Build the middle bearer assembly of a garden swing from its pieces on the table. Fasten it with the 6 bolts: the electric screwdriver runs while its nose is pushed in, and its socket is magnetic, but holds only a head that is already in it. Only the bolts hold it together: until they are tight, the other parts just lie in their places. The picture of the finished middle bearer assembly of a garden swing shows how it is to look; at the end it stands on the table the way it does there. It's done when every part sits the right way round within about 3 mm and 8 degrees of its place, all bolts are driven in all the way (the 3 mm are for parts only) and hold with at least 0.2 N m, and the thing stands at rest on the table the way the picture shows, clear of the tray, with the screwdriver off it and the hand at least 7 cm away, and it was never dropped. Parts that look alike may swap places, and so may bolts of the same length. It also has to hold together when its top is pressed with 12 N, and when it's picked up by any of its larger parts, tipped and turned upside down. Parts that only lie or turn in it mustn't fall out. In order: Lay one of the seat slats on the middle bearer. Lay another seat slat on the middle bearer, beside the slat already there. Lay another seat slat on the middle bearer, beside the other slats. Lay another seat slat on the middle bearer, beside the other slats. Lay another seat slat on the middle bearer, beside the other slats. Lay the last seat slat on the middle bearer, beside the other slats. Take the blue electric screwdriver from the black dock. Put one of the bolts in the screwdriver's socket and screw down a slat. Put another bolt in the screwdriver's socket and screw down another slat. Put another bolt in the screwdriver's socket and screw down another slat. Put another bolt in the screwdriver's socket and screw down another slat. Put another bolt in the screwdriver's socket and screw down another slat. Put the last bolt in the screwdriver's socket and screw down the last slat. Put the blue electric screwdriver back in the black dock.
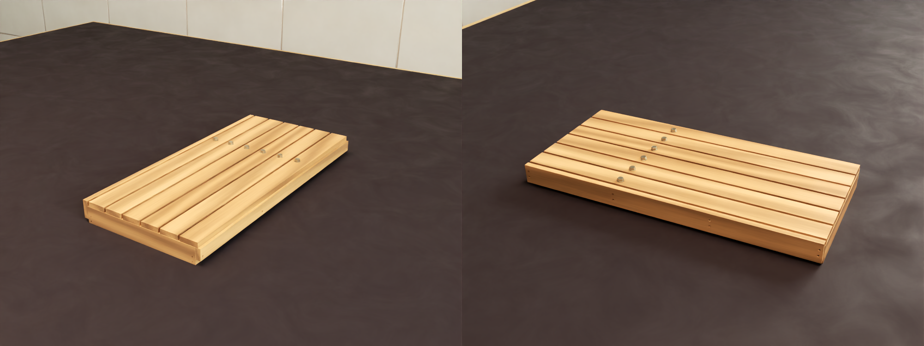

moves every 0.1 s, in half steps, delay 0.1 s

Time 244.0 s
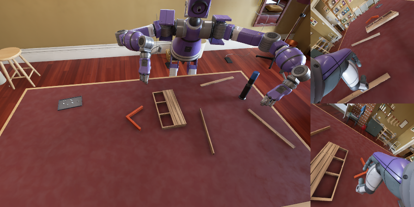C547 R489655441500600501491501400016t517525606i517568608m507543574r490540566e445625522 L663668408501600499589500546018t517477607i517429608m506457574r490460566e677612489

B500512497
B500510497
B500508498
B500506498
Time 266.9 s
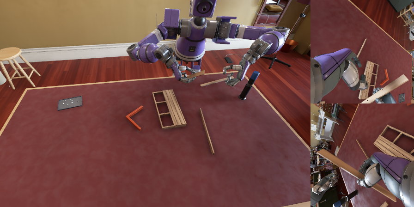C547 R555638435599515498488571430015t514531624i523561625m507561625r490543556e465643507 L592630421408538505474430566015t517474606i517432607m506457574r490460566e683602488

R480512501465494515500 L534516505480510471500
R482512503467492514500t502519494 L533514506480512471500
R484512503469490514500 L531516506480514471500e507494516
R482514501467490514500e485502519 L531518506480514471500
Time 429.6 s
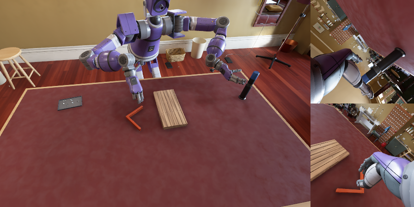C547 R476663412500600500540500409027t515526625i524568626m507568626r490540566e400634465 L639656458599503486514486598096t515512623i521398625m504394625r487393621e618612549

hold
hold
hold
hold
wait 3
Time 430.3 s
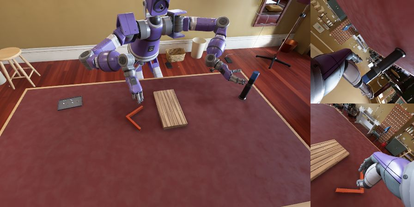C547 R476663412500600500540500409027t515526625i524568626m507568626r490540566e400634465 L639656458599503486514486598096t515512623i521398625m504394625r487393621e618612549

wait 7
Le501516508
Le501532516
Le501536520
Le499536518
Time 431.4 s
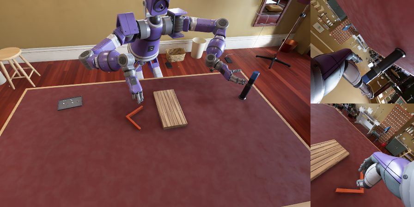C547 R476663412500600500540500409027t515526625i524568626m507568626r490540566e400634465 L639656458599504487514486598096t515512623i521398625m504394625r487393621e618615550

Le499534516
Le497534516
Le497534514
Le497532512
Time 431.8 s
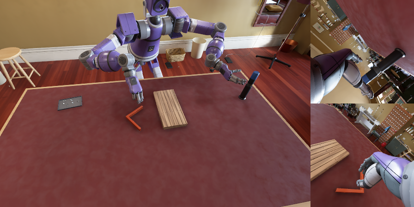C547 R476663412500600500540500409027t515526625i524568626m507568626r490540566e400634465 L639656458599504487514486598096t515512623i521398625m504394625r487393621e618623554

Le495534512
Le493532513
Le493532511
Le493534509
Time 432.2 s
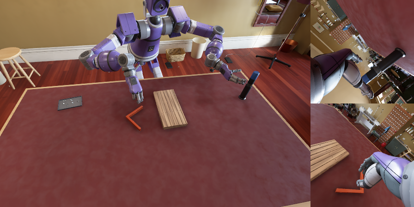C547 R476663412500600500540500409027t515526625i524568626m507568626r490540566e400634465 L639656459599504487514486598096t515512623i521398625m504394625r487393621e617630557

Le491534509
Le489536509
Le489538509
hold
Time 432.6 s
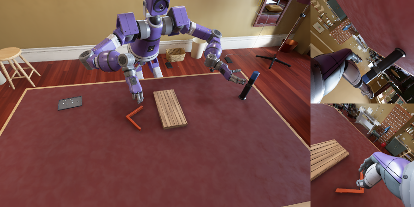C547 R476663412500600500540500409027t515526625i524568626m507568626r490540566e400634465 L639656459599504487514486598096t515512623i521398625m504394625r487393621e615637559

hold
hold
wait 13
L506500500t500491501i500503500m500505500r500506500
L518500499i500503500m500510500
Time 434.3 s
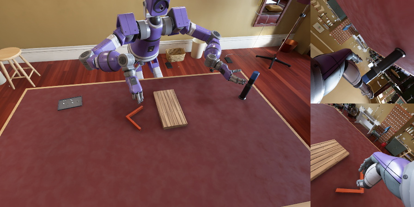C547 R476663412500600500540500409027t515526625i524568626m507568626r490540566e400634464 L639656458599504487514486598096t515512623i521398625m504394625r487393621e614640559

L532500498500500502500t500492501m500505500r500506500
L544500495m500505500r500506500
L554500494502502502500
L560500492
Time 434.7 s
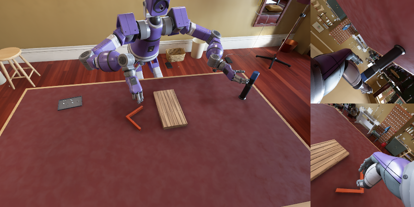C547 R476663412500600500540500409027t515526625i524568626m507568626r490540566e400634464 L646656458599504487514486598084t515502624i521405627m504402625r488401621e615639560

L566502493500500502500t500495500i500494498
L566504493t500488501i500498499m500502500
L558502494t500481501i500503501m500505500
L546502493t500505500i501496499m500499500
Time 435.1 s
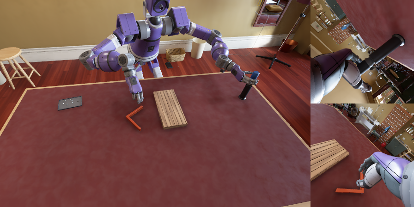C547 R476663412500600500540500409027t515526625i524568626m507568626r490540566e400634464 L660657456599506486514486598077t515497625i520405627m504404625r488404621e615638560

L534502493i500502499m500498500
L526502496i501497497
L516502497t500505499i500499498
L506500500
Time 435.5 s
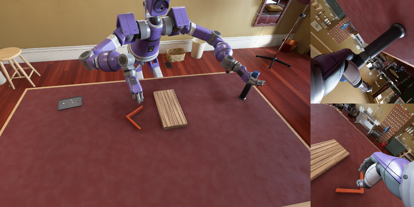C547 R476663412500600500540500409027t515526625i524568626m507568626r490540566e400634464 L668657455599506486514486598080t515500625i521407626m504404625r488404621e615638558

hold
hold
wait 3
L502500504
hold
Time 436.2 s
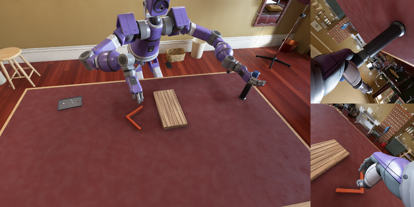C547 R476663412500600500540500409027t515526625i524568626m507568626r490540566e400634464 L669657455599506486514486598083t515502624i521404625m504404625r488404621e615638558

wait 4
Lt500497500i500502501m500503500r500504500
Lt500495500m500505500r500506500
Li500501500m500505500r500506500
Lt500496500i500499500m500505500r500506500
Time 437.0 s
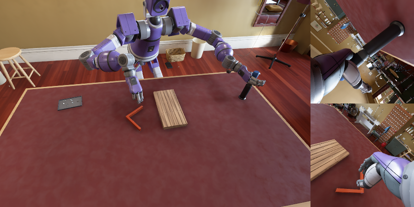C547 R476663412500600500540500409027t515526625i524568626m507568626r490540566e400634464 L669657455599506486514486598078t515499625i521405626m504407625r488407621e615638558

Lt500496500m500505500r500506500
Lt500496500i500499500m500505500r500506500
Lt500496500m500505500r500505500
Lt500496500m500505500r500505500
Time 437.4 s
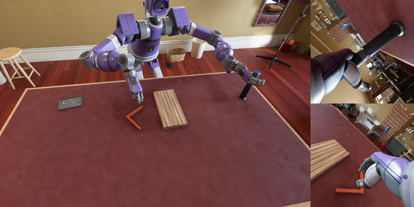C547 R476663412500600500540500409027t515526625i524568626m507568626r490540566e400634464 L669657455599506486514486598071t515494624i521403625m504413625r488415621e615638558

Lt500496500m500505500r500505500
Lt500496500m500505500r500505500
Lt500496500m500505500r500505500
Lt500496500m500505500r500505500
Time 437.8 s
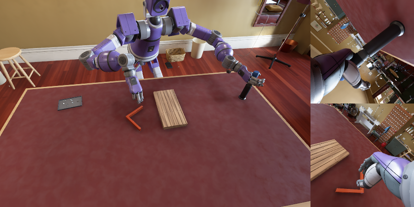C547 R476663412500600500540500409027t515526625i524568626m507568626r490540566e400634464 L669657455599506486514486598063t515490624i521403625m504420625r488421621e615638558

Lt500496500m500505500r500505500
Lt500496500m500505500r500504500
Lt500496500m500505500r500504500
Lt500496500m500505500r500504500
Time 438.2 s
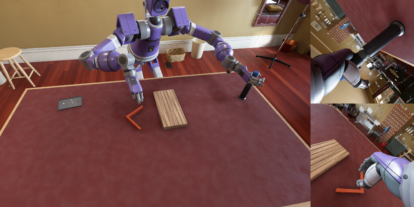C547 R476663412500600500540500409027t515526625i524568626m507568626r490540566e400634464 L669657455599506486514486598055t515485624i521403625m504426625r488427621e615638558

Lt500496500m500505500r500504500
Lt500496500m500505500r500504500
Lt500496500m500505500r500504500
Lt500496500m500505500r500504500
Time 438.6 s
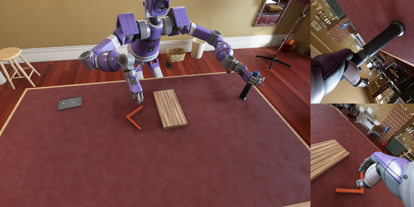C547 R476663412500600500540500409027t515526625i524568626m507568626r490540566e400634464 L669657455599506486514486598047t515480625i521403625m504433625r488432621e615638558

Lt500496500m500505500r500504500
Lt500496500m500505500r500504500
Lt500496500m500505500r500504500
Lt500496500m500505500r500504500
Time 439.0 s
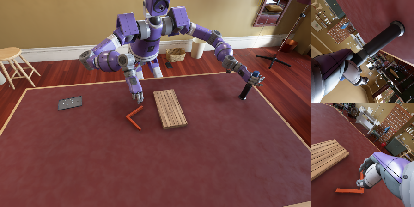C547 R476663412500600500540500409027t515526625i524568626m507568626r490540566e400634464 L669657455599506486514486598039t515476625i521403625m504439625r488437621e615638558

Lt500496500m500505500r500504500
Lt500496500m500503500r500504500
Lt500496500m500499500r500504500
Lt499496500r500504500
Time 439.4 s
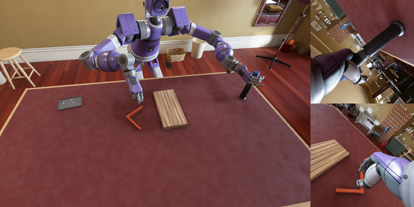C547 R476663412500600500540500409027t515526625i524568626m507568626r490540566e400634464 L669657455599506486514486598032t516471625i521403625m504444626r488443621e615638558

Lt499496500r500504500
Lt500496500r500499500
Lt500495500
Lt500495500
